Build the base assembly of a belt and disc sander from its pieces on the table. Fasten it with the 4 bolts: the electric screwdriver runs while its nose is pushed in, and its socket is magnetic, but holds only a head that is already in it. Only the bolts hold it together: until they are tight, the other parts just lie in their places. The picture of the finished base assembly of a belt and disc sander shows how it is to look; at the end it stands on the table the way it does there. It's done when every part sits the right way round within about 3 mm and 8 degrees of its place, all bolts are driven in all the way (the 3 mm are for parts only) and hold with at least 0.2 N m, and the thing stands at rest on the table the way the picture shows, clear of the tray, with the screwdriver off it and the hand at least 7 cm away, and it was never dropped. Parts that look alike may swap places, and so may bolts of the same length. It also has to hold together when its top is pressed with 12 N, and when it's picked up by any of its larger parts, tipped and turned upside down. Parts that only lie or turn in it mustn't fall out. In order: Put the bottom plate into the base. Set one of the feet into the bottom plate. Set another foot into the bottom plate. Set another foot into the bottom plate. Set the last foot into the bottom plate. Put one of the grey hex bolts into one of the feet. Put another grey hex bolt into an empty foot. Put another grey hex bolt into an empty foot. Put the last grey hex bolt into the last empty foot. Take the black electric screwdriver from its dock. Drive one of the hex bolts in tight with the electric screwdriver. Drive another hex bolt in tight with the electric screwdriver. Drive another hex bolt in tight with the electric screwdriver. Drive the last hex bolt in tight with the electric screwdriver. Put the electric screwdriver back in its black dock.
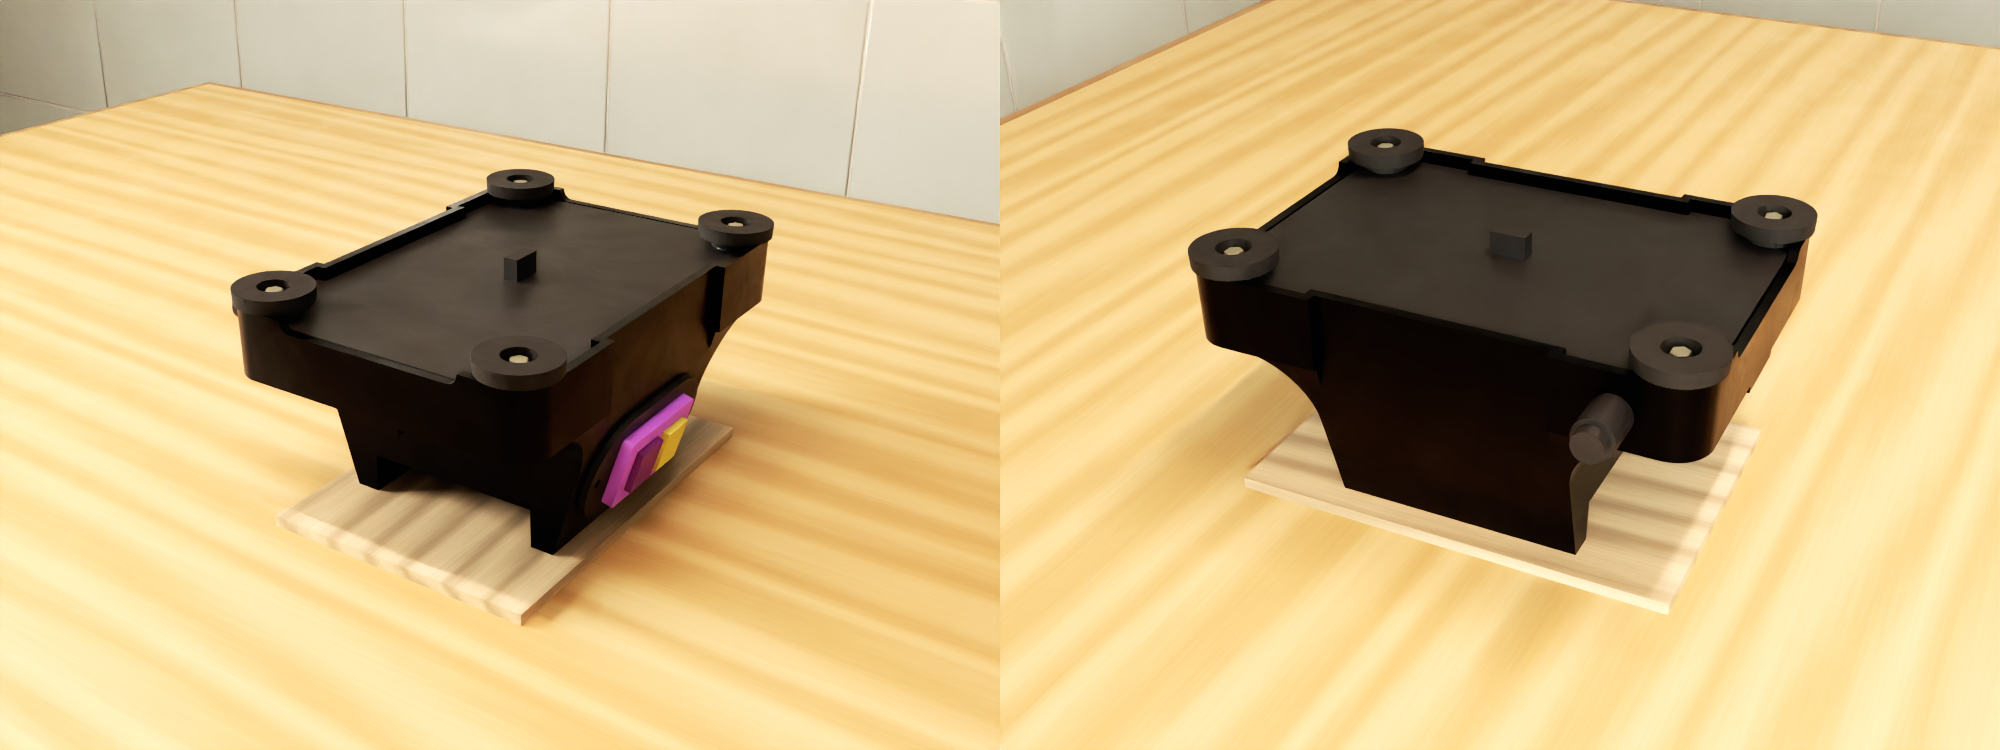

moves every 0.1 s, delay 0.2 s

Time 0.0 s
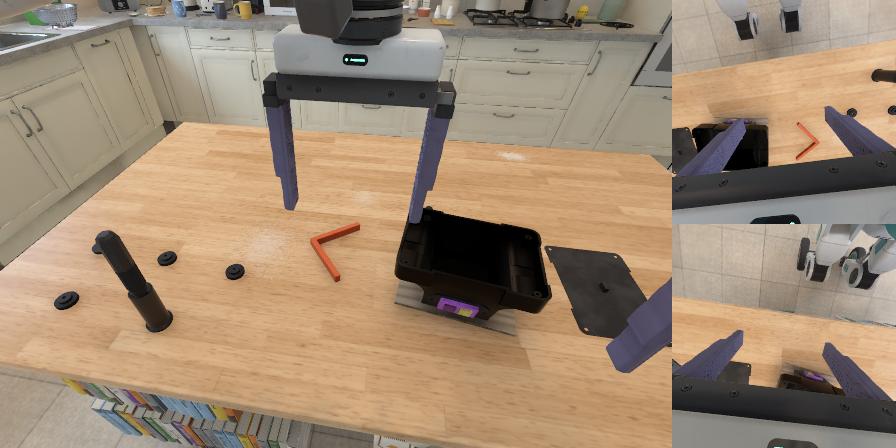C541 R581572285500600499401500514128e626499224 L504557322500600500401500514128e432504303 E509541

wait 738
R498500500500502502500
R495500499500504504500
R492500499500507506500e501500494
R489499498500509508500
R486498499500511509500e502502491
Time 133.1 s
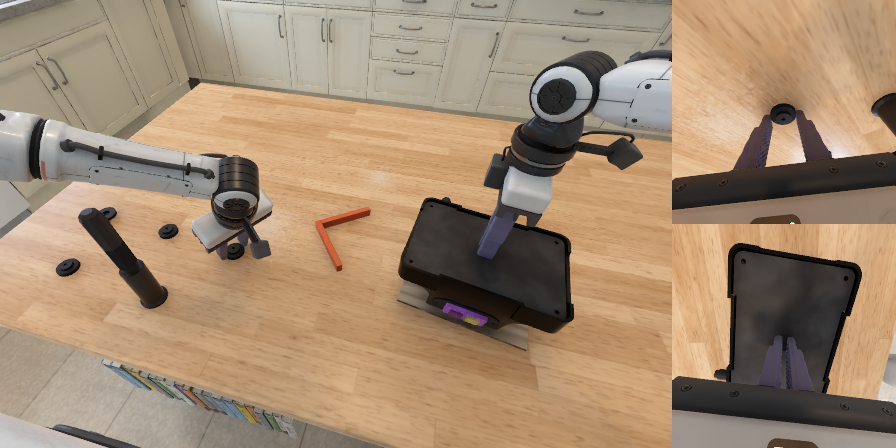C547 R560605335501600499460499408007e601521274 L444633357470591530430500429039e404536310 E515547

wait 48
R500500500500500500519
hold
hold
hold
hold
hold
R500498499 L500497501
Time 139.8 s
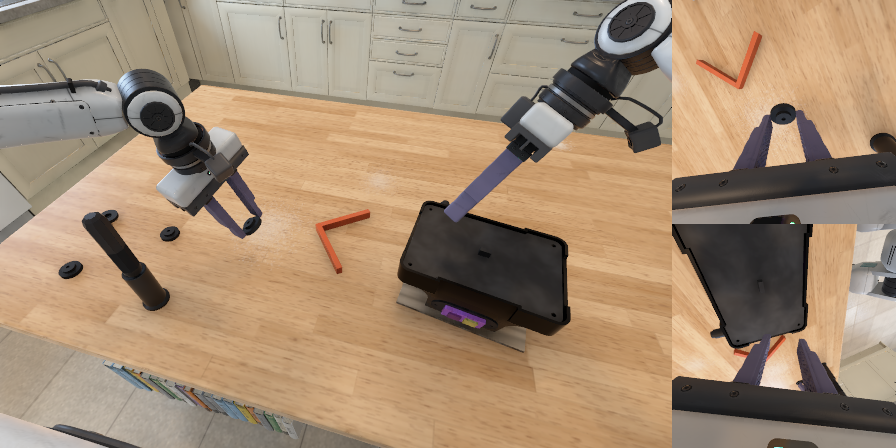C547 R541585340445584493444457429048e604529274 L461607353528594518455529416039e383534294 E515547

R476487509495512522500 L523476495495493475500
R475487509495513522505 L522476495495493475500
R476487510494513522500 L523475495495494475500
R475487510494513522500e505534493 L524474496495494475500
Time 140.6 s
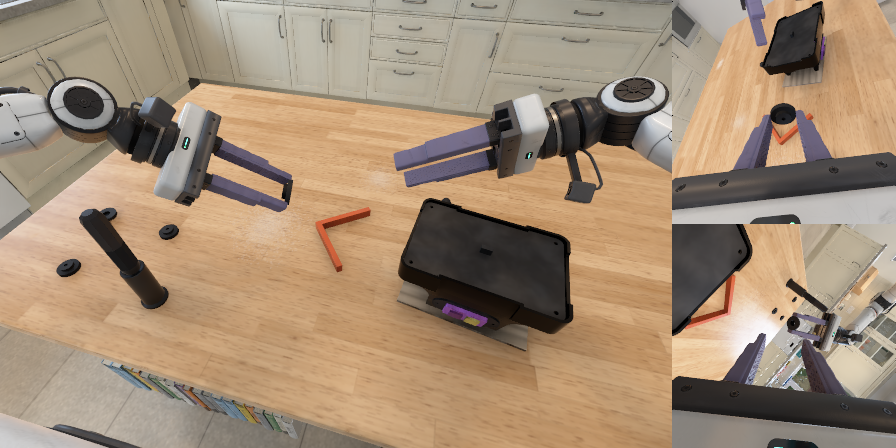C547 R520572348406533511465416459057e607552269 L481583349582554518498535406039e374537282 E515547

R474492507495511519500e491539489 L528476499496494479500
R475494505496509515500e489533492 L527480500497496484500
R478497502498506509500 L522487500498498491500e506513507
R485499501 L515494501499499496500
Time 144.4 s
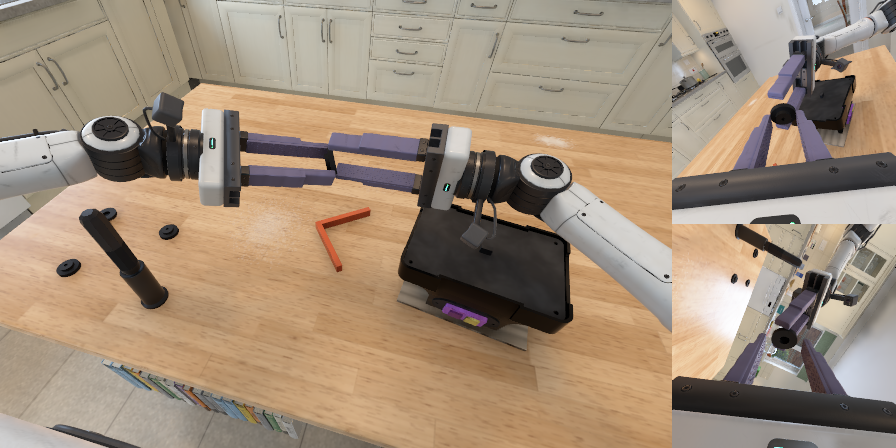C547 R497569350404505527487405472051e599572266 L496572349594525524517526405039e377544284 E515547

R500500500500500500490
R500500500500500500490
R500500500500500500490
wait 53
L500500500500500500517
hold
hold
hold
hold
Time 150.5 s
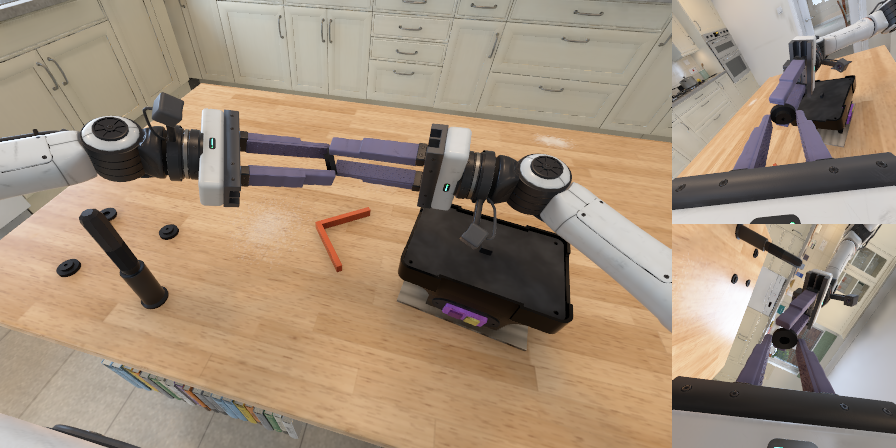C547 R497569350404505527487405472039e599572266 L496572349594525524517526405039e377544284 E515547

hold
hold
R505499501 L495501500
R513498501 L487502499e494504490
R519499499501499496500 L476505498500501501500
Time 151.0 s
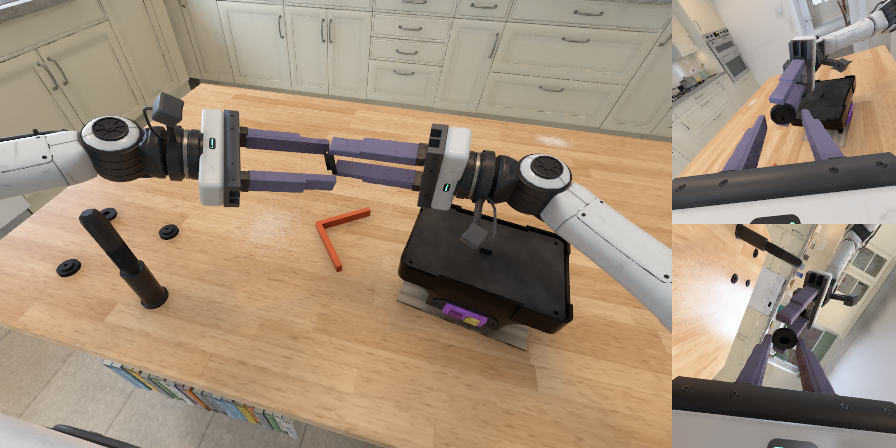C547 R497569350404505527487405472039e600572266 L496572349594525524517526405056e376544284 E515547

R521502496504496491500 L467508498501502504500
R520506492507493486500 L464510500502504510500
R518511489509492481500 L467514501502507517504
R515513487510491478500 L465518505501507523500
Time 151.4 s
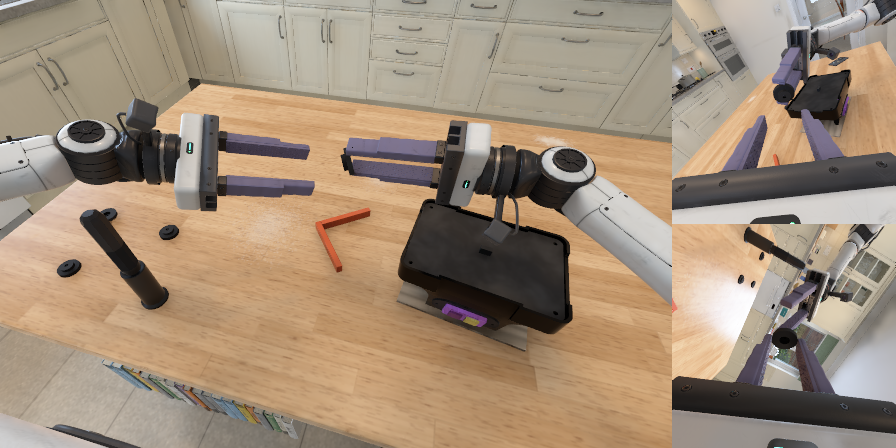C547 R506570350404513524480408467039e604567265 L484575348593529522514527405056e372543277 E515547

R514514486510490477500 L460521507499505526500
R513514486511490477500 L454521509498502526500
R513514486511490478500 L450521510497501526505
R513514486510490478500e506474503 L447521509496499525500
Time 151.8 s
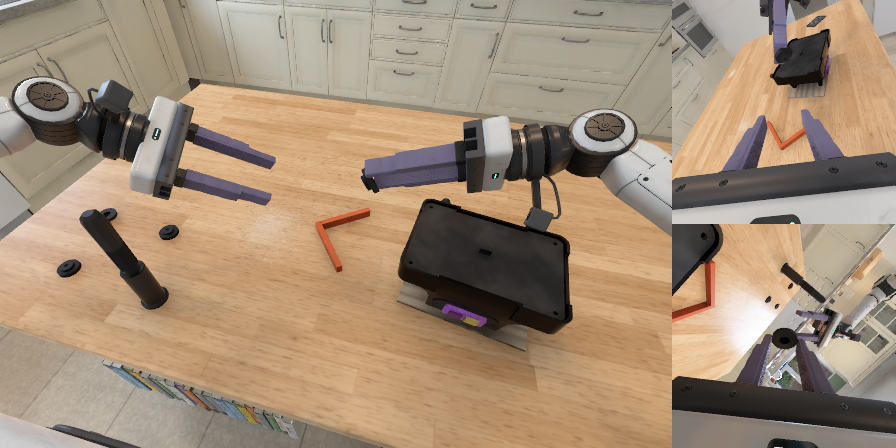C547 R513576344410540515458425449039e608557267 L468582350580558515496529404059e372540278 E515547

R513514487510490477500 L447520508495497524497
R512514487511490477500 L446520507495496523500
R512515487511491478500 L446519505495495523500
R513516488510491478500 L446519504495494522500
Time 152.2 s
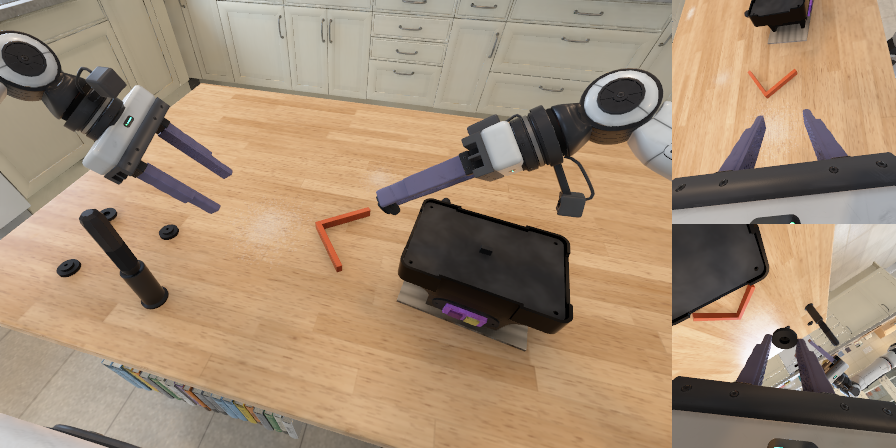C547 R518582338426566512446451431039e610547268 L445591354554584511490520402061e373539280 E515547

R513517488510490478500 L446518503496494521500
R511517489510491479500 L446518501496493521500
R510517491509492481500 L446518499495492521500
R508516493507494486500 L446518497495491520500
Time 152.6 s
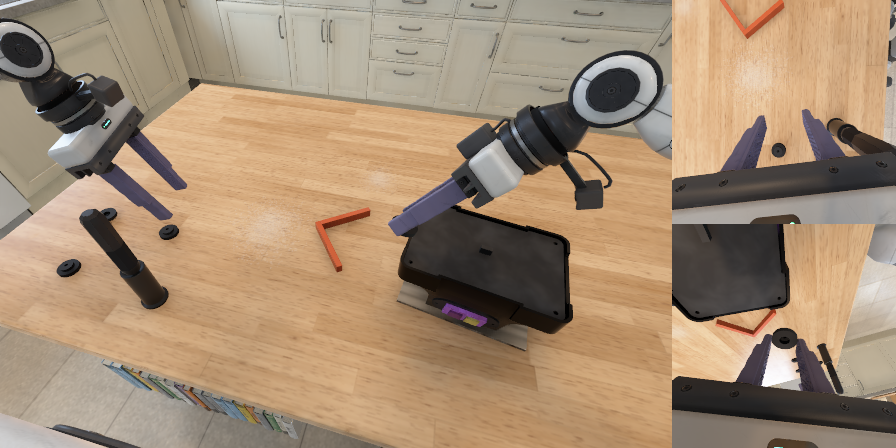C547 R524589333449584515446482418039e611540268 L421599355524597508494510401058e374538281 E515547

R505516495504496491500 L446519496495490520500
R503510498e499497501 L447519494496490521500
R501504499500499499500 L448519492496490521500
L448521489496489520500
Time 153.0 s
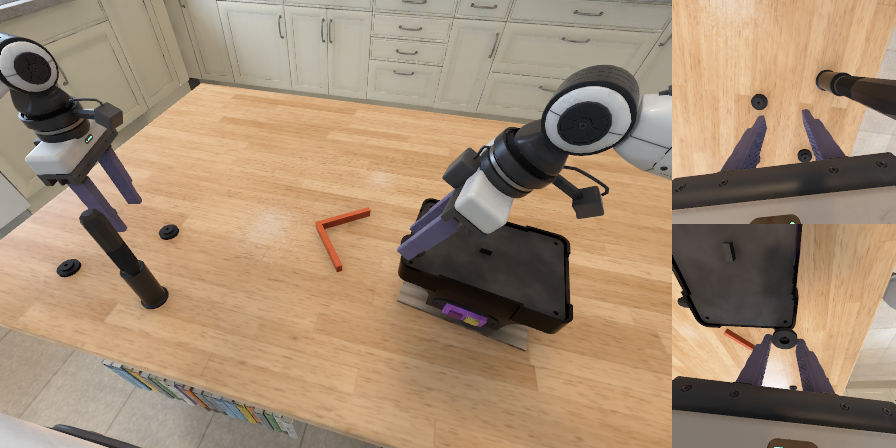C547 R527596330464591520451500413039e610538268 L397607353493600501507502400058e375539282 E515547

L450522487496489519500
R499500500 L456523489497492515500
L463524492498494511500
L473521494499496506500
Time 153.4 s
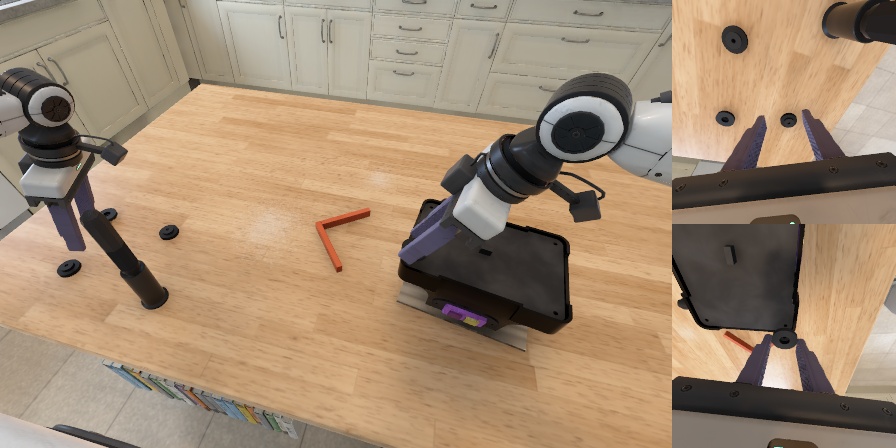C547 R527597330464591520451500413039e610538268 L375616348466594492522499403058e375542283 E515547

L484517497500499503500
L492510499
hold
hold
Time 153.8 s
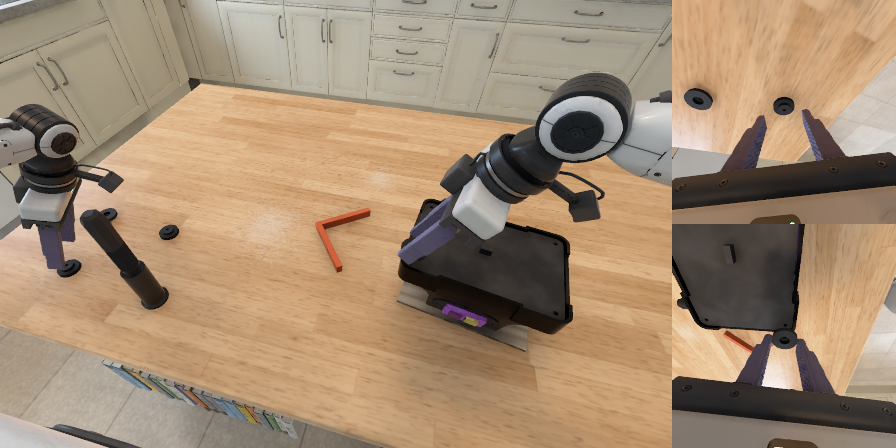C547 R527597330464591520451500413039e610538269 L365625346459590488527500404058e376544283 E515547

hold
hold
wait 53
R501502500
R502507501
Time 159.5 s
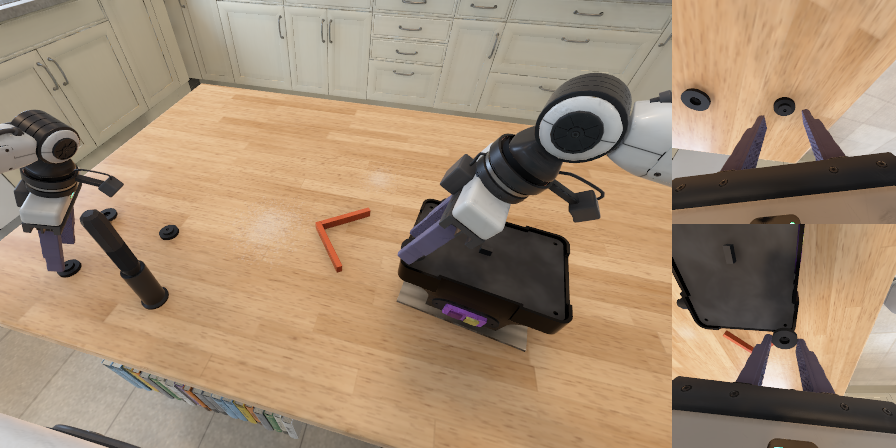C547 R527597330464591520451500413039e610538268 L365625346459590489526500404058e375544283 E515547

R503511501
R501511500
R499510499
R498508499
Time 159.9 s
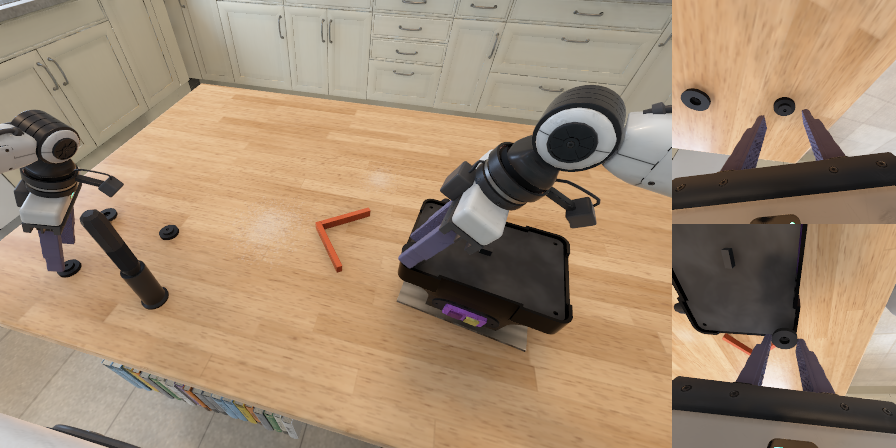C547 R528600330464591520452500413039e611540268 L365625346459590489526500404058e375544283 E515547

R499505500
hold
R500501500
hold
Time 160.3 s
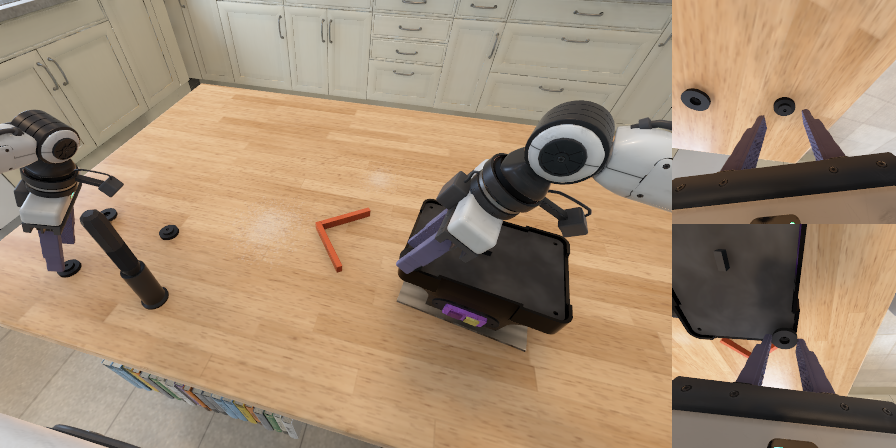C547 R527603330464591520451500413039e610541268 L365625346459590489526500404058e375544283 E515547

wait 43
L499501499
L496506498
L492513497
L492516497
L495516498
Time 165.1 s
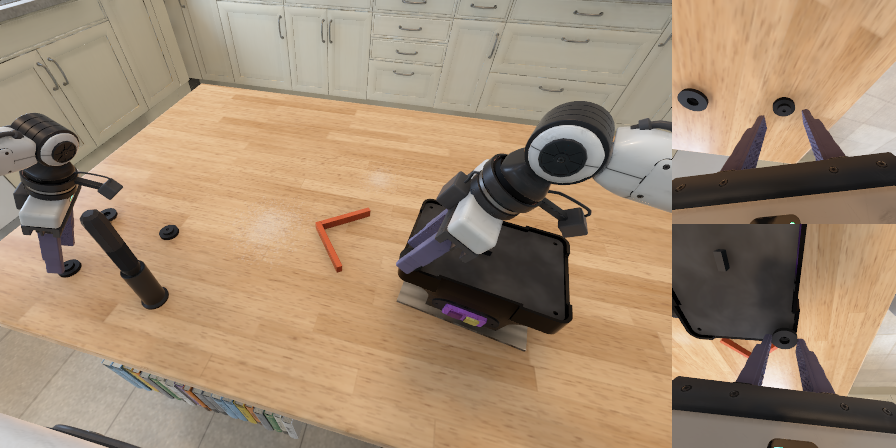C547 R527603330464591520451500413039e610541268 L363628345459590489526500404058e375544283 E515547

L498513499
L499509499e501499502
L500504500
hold
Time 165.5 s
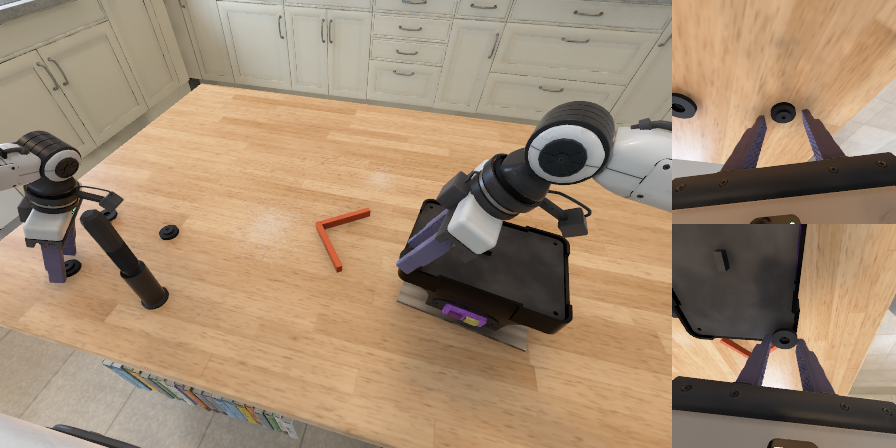C547 R527603330464591520451500413039e610541268 L362634344459590489526500404058e376545283 E515547

hold
L500500500500500500460
L500500500500500500460
L500500500500500500460
hold
L500500500500500500460
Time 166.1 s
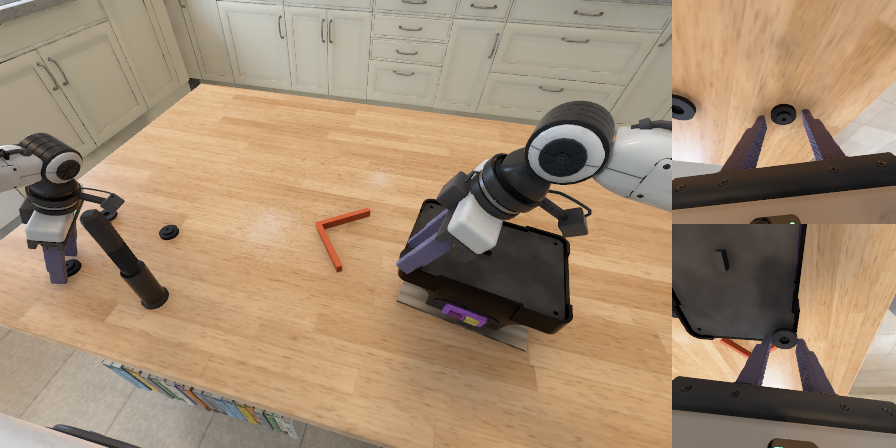C547 R527603330464591520451500413039e610541268 L362634345459590489526500404047e376545283 E515547

hold
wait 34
R500501500499500500515
hold
hold
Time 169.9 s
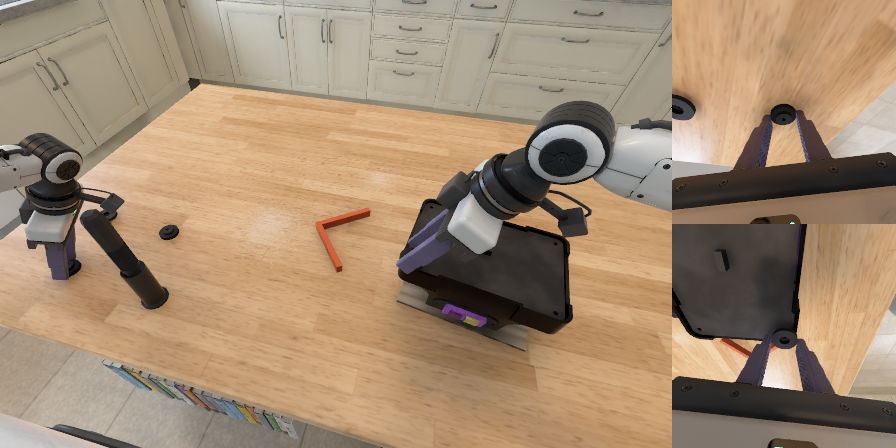C547 R527603330464591520451500413039e610541268 L362634345459590489526500404039e376545283 E515547

hold
hold
hold
R500496500 L500497500
R502490500 L500489500
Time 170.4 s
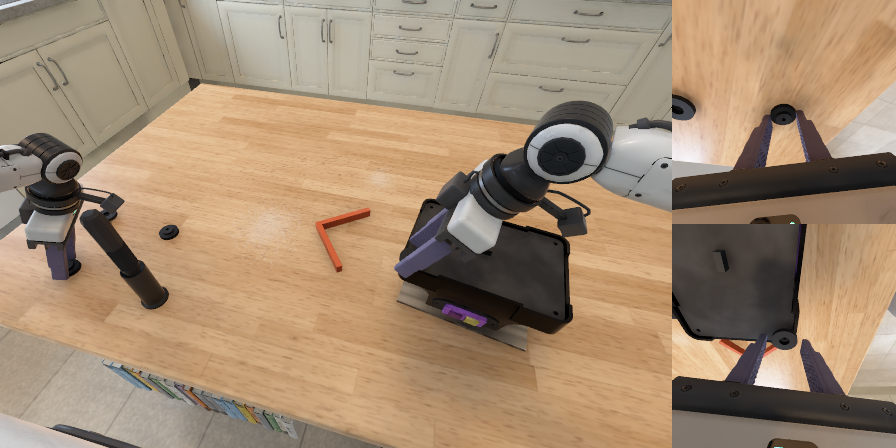C547 R527603330464591519451499413054e610541268 L362634345459590489526500404039e376545283 E515547

R502484498500501502500 L505480500500500499500
R499480497499504505500 L515472500500501496500
R496480497497507510500 L527468500500503493500
R492482497496509515500 L538469501499505488500
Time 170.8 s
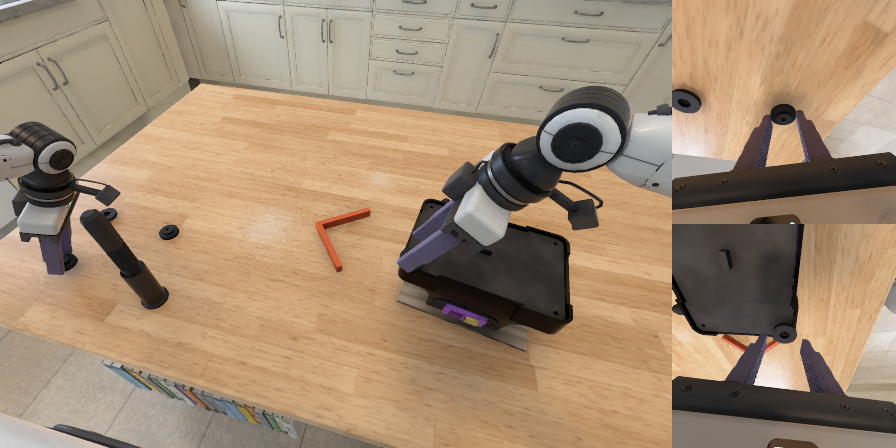C547 R527597329461590520449497414054e612539267 L365626345461592489526500403039e374543281 E515547

R489484498495511519504 L545472502498507483500
R487484498495512521500 L550475503498509480500
R487484498494513521500e512511484 L552478502499509479500
R488485499494513521500 L554479501500509479500e500495500
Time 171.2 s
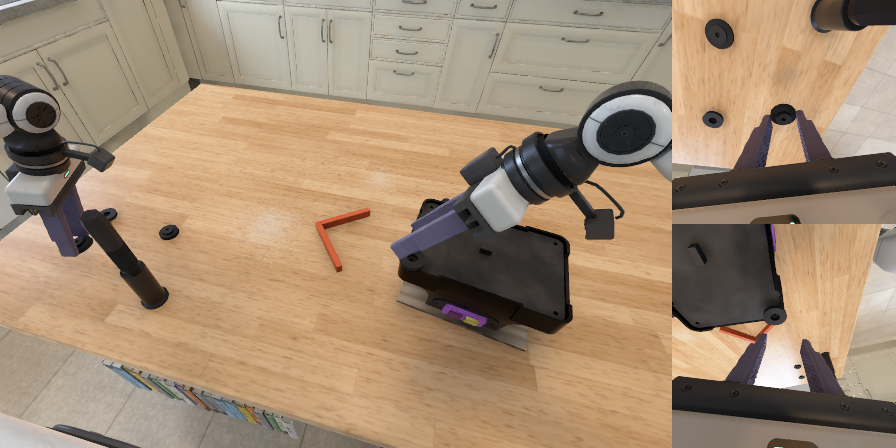C547 R523589328442579521440476424054e617544261 L383613346482598491515494401039e373540280 E515547

R487485499495513521505 L554480500500509479500
R487485499495513521500 L554480499500509479500
R487486499494512521500 L554481497501508479500
R486486499495512521500 L555481496501508479500
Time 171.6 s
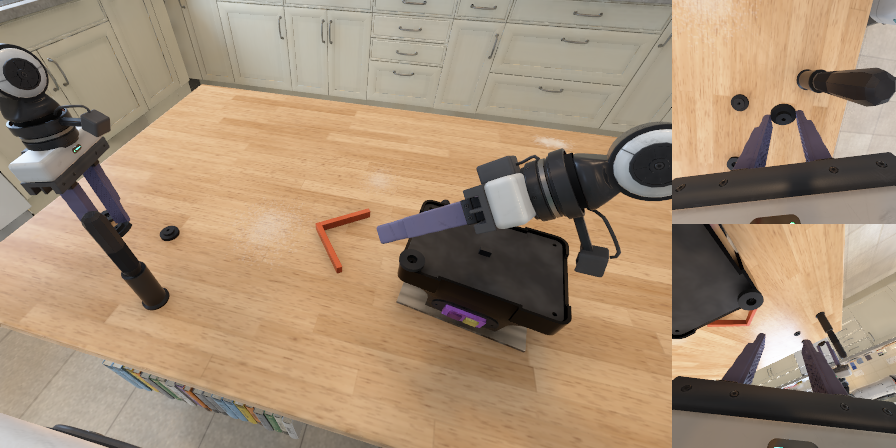C547 R517583328425560529437451440059e621549254 L407605346512599492499492400039e373539280 E515547

R487487499495512520500 L554481495501508478500
R488487500495512519500 L555480495502507478500
R489488501496511517503 L554480494502507478500
R490490500496510516500 L554481492502507477500
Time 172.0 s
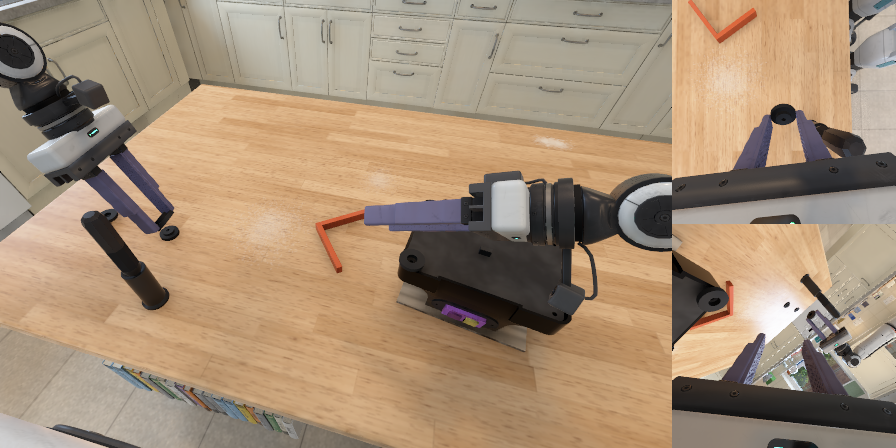C547 R512577328417539539446428456059e623555249 L431596344541591492485498401039e373540280 E515547

R491491500496509515500 L554480491502506476500
R492493501497508514500 L553479489502506475500e499501498
R492494501497507512503 L552478487503505475500
R490494499497506511495 L550479486503504474500
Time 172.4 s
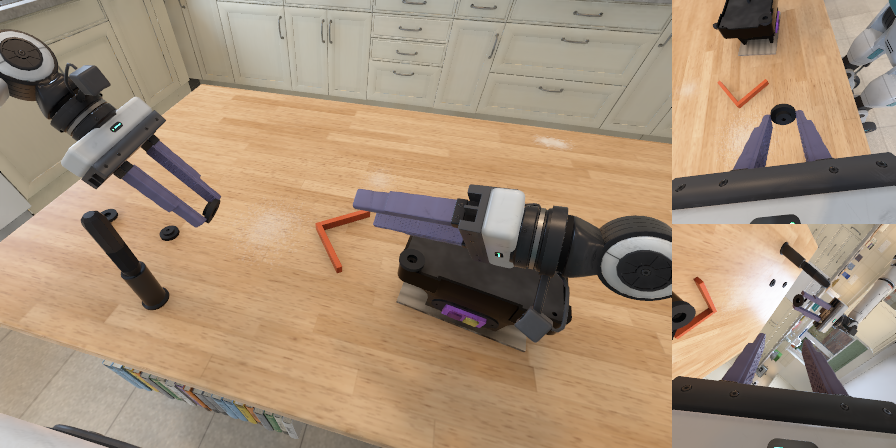C547 R508574328416523549458415468062e623558247 L454587340569572489476508403039e374542280 E515547

R490494500497506511500e490541494 L547480486502503473500
R492494501498507510500 L544480486501502473500e500509499
R494496502498506509500 L542482486501501477500
R494496502498505507500 L540484487501500484500
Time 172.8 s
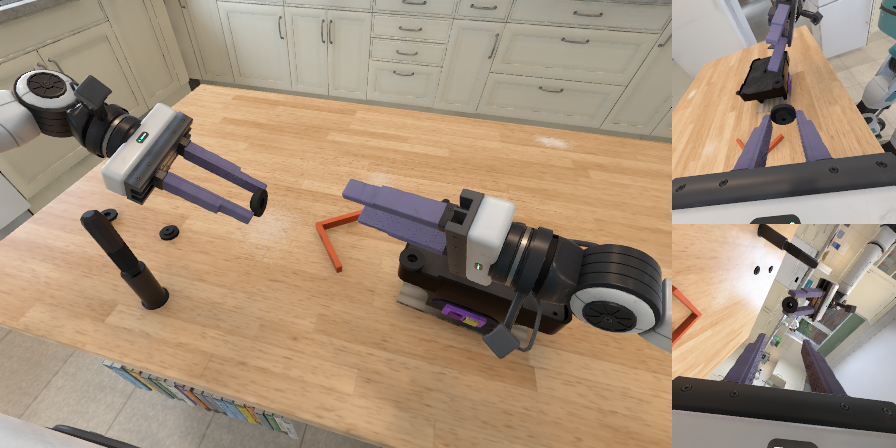C547 R504570328418512556470408475057e619571244 L475577334590541487477521405039e374544280 E515547

R493499503499504505500 L535491489500500490500
R492499503499503504500 L525494493
R494500502 L514497496
L506499498500500500500
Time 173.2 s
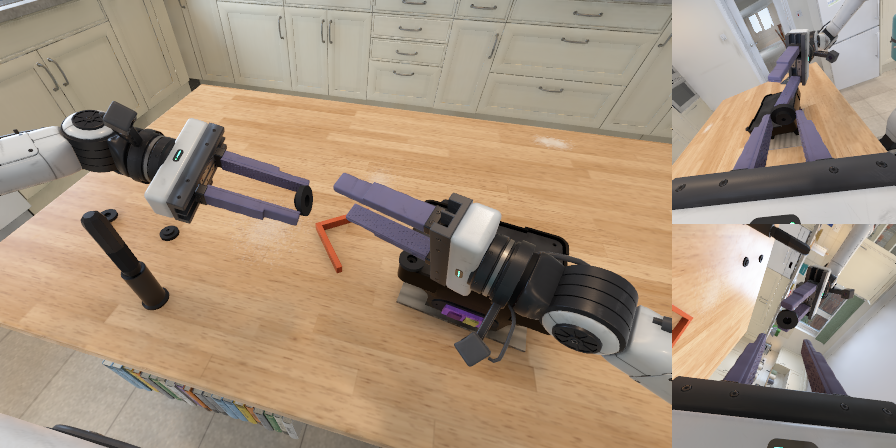C547 R501570329421506561476405479057e612583242 L490573330596525487481525405039e376548282 E515547

L501500500
hold
hold
L500500500
hold
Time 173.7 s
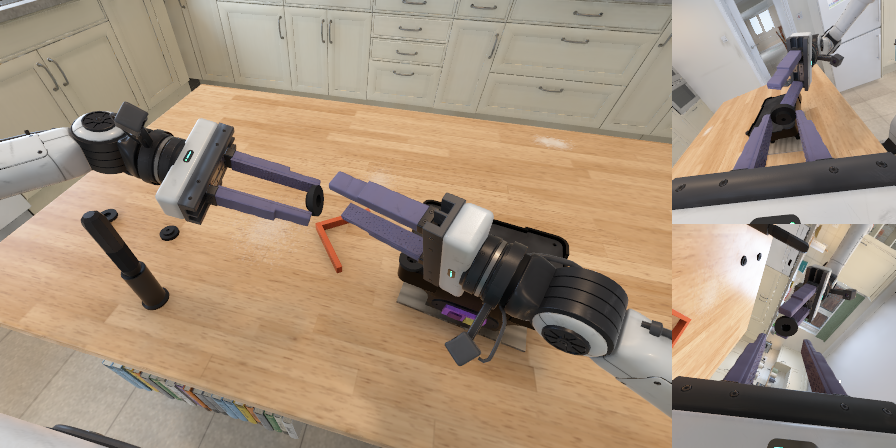C547 R500570329421506561476405479057e611584242 L492573329596525487481525405039e376548283 E515547

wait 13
R497500501
R491501502500500501500
R487502502
R487502502
R489502503
R492501502
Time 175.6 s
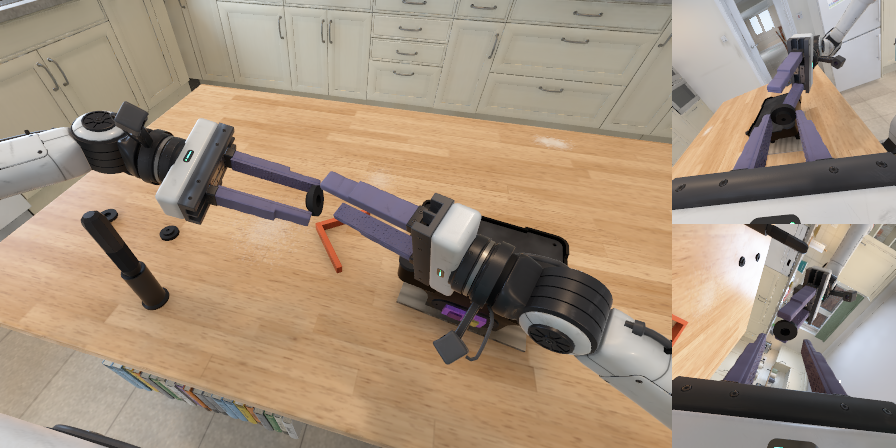C547 R496570330421505561477405479057e606588243 L492573329596525487481525405039e376548283 E515547

R495501501
hold
R500500500
R500500500500500500460
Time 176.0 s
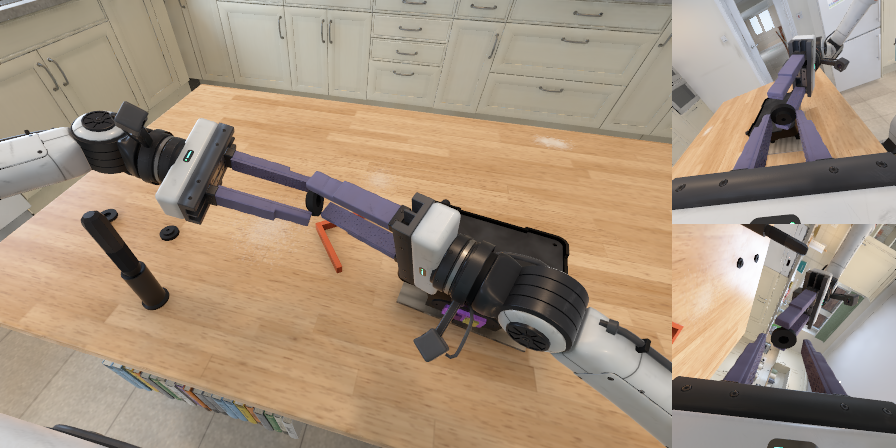C547 R493571330421505561477405479057e603589244 L491573329596525487481525405039e376548283 E515547

R500500500500500500460
R500500500500500500460
hold
R500499500500500500460
hold
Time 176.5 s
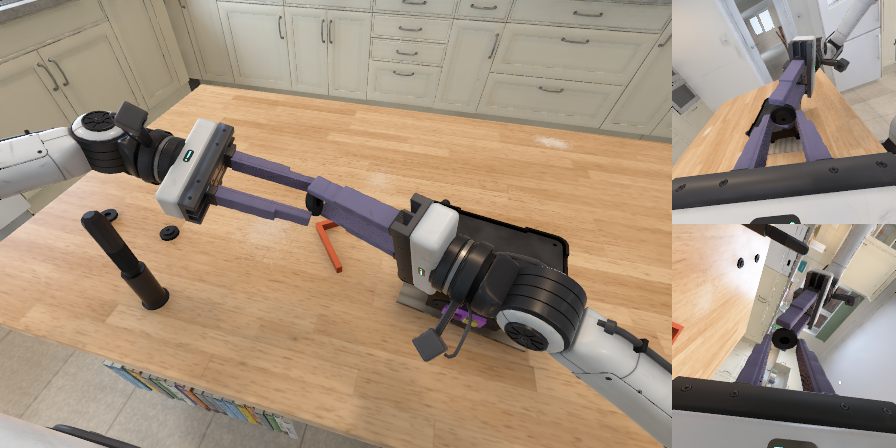C547 R493571330421506561477405479039e603589244 L491573329596525487481525405039e376548283 E515547

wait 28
L500501500500500500517
hold
hold
hold
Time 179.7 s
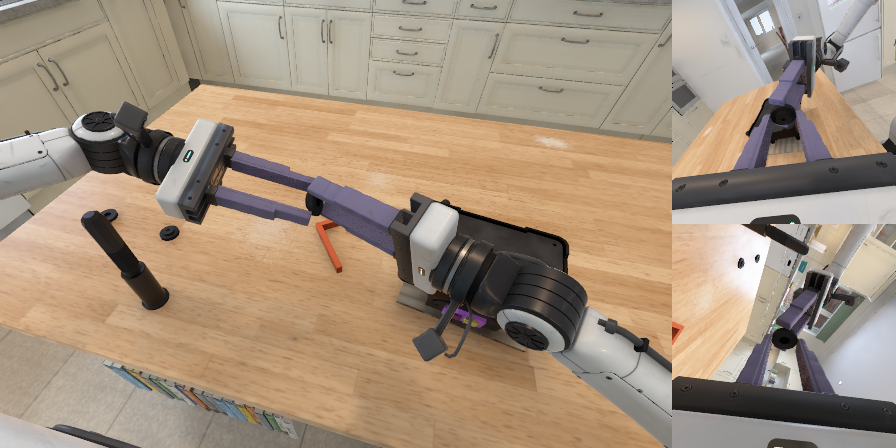C547 R493570331421506561477405479039e603589245 L491573329596525487481525405047e376548283 E515547

R502501499 L498500500
R509500498 L491501502
R517498497500500499500 L482504506500500501500
R526499499500499494500 L472509512500499505500
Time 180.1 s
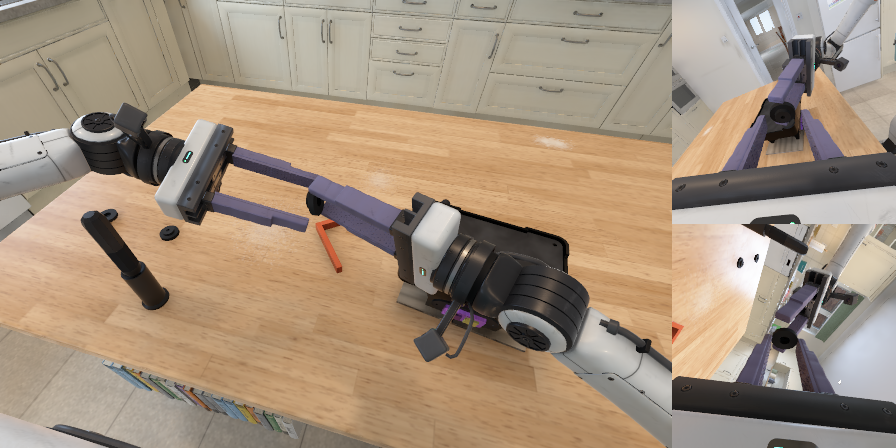C547 R495570330421506561477405480039e605589244 L490573330596525487481525405056e376548282 E515547

R532502504499498488500 L465515516500498511500
R533507511497497481500 L461520519500496518500
R531510517496496476500 L461524520500495524504
R528511520496496475500 L463525520500494526500
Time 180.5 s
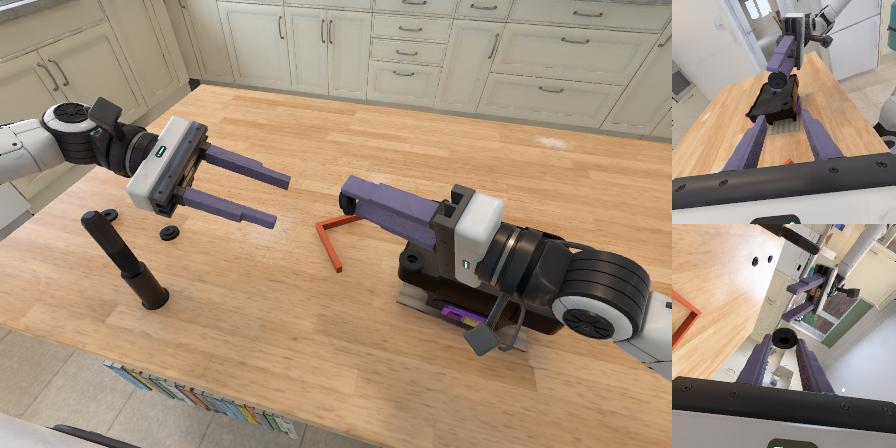C547 R507571332422520559462410480039e618571245 L475579336591540490480522405056e373545280 E515547

R526512521496496475500 L464525520500494526500
R525512522496496474500e495467524 L464524519500495526500
R524512522497496474500 L465524519500495527497
R524513523497496474500 L465523520500494527500
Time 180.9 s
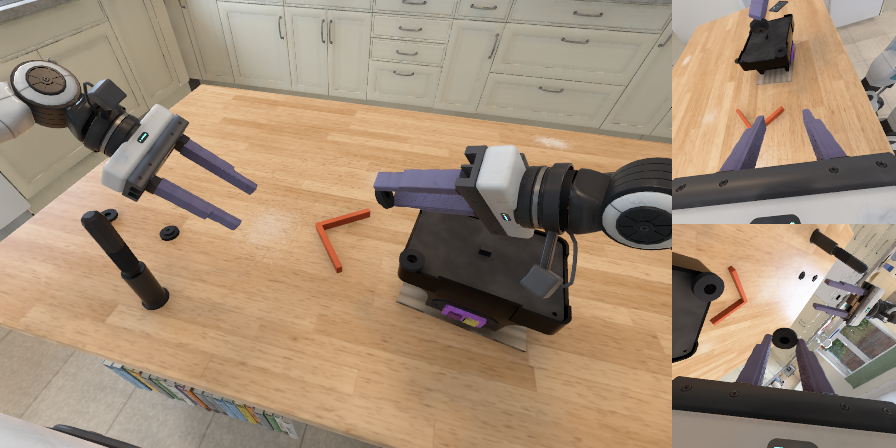C547 R519577341432551553432429481039e620553255 L459590344570571496481514403060e374542281 E515547

R524514523496496475500 L465522519501494526500
R524513523496497475500 L465521519501495526500
R525514523497497474500 L465521519500495527500e515496519
R525516523497497474500 L464522519500494527500
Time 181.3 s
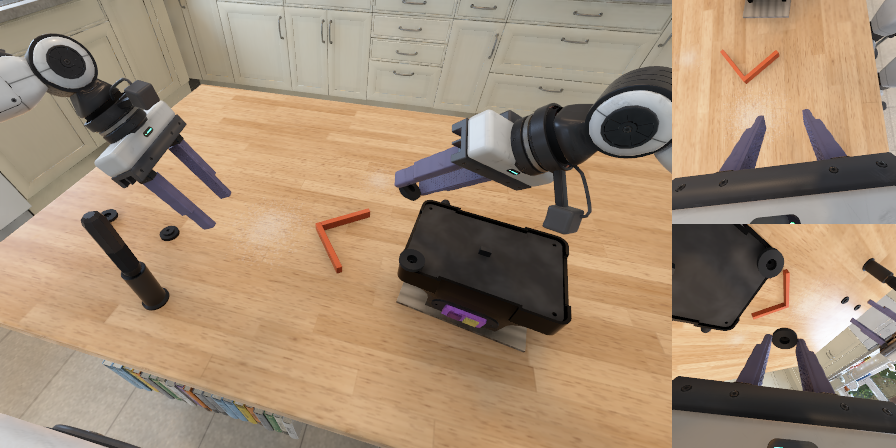C547 R529582351453576545412458478039e613543266 L444600353538593501485507401057e379542288 E515547

R524518522497497476500 L464521519500494526500
R521522520498497478500 L464522518500495526500
R517523517498497483500 L464522518501495527500
R510521510499499490500 L464522517501495527500e524502521
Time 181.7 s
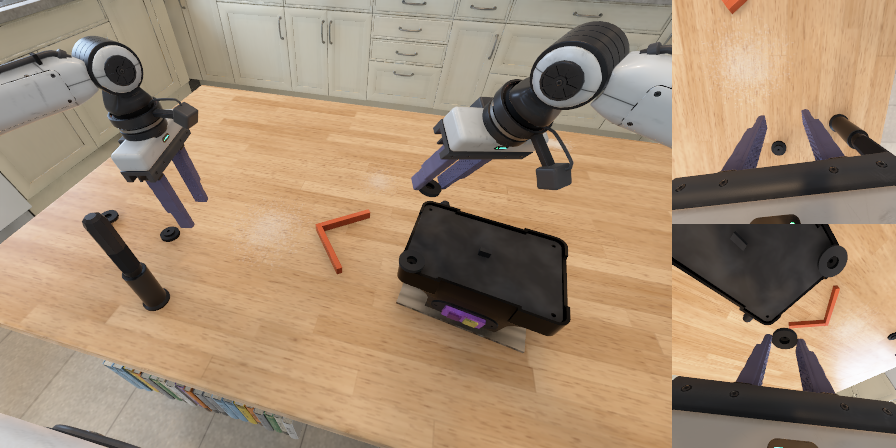C547 R540591361481590540404491474039e601537276 L428610361499600502493502400057e387542297 E515547

R505515504500500496500e495502503 L464523516500495525500
R501507501 L466525515500496520500e522509515
Re500498500 L471526511500498514500
R499502499500500500500 L480523506500499508500
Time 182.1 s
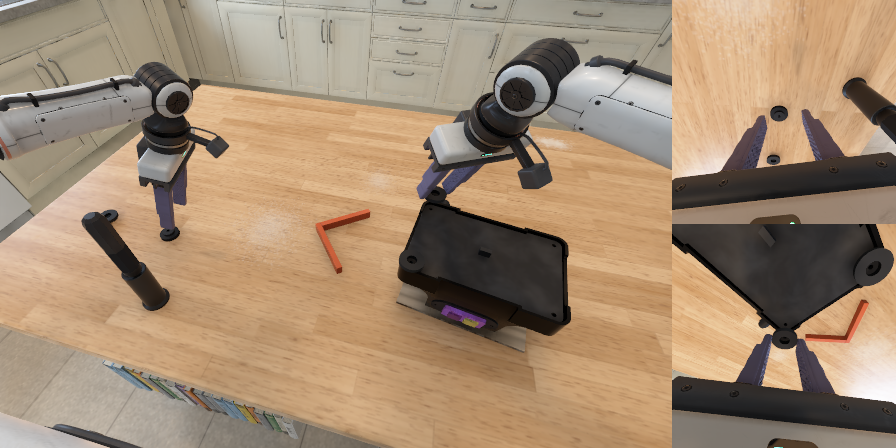C547 R542597364489591539404500473039e597538278 L412620368464593500500500400057e397543305 E515547

R500498500 L490514503
L497509500
L499503500
hold
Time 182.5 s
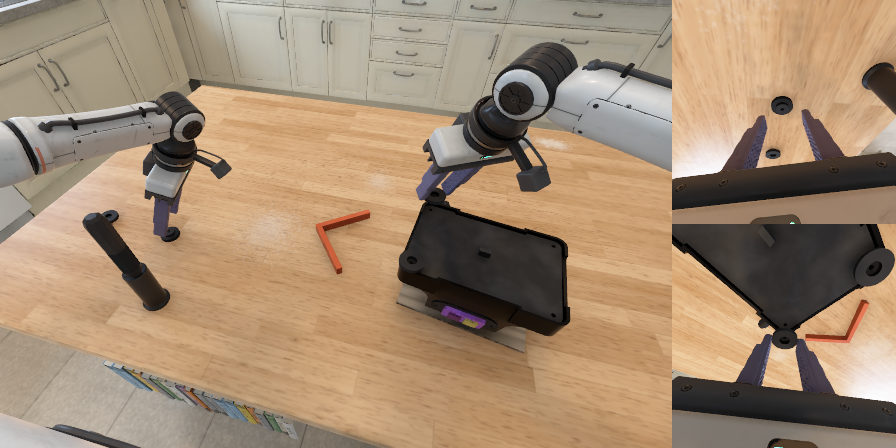C547 R542598364489591539404500473039e598538278 L407627370457590499501500400057e399547306 E515547

hold
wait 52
R500501500
R501505498
R501510496
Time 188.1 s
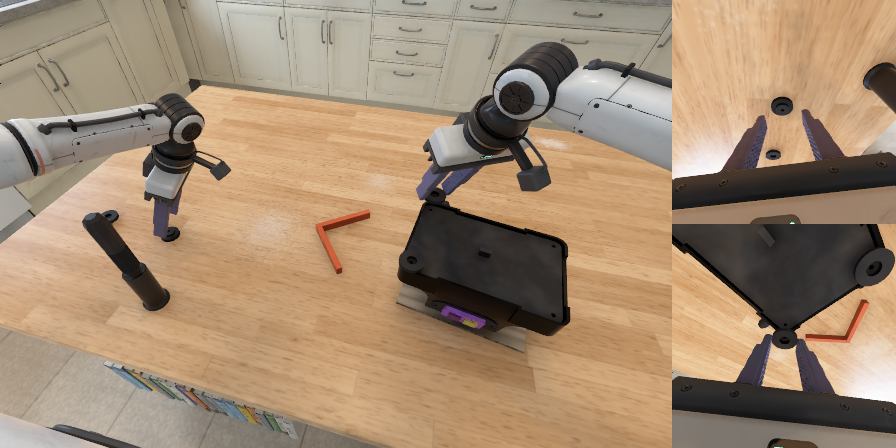C547 R542598364489591539404500473039e598538278 L407627369458591500501500400057e399547306 E515547

R501512498
R501512501
R500509502
R499507501
